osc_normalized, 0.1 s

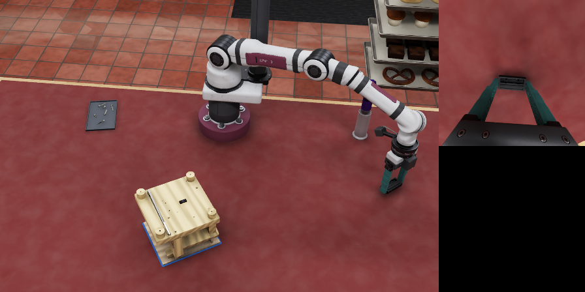R 222 520 22, 0 0 -100, -66 75 0, 59. Camera 1340 169 1224, -71 -10 -70, -13 99 -1

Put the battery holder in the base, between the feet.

[0.015, -0.034, 0.078, 0.001, 0.000, 0.041, -0.21]
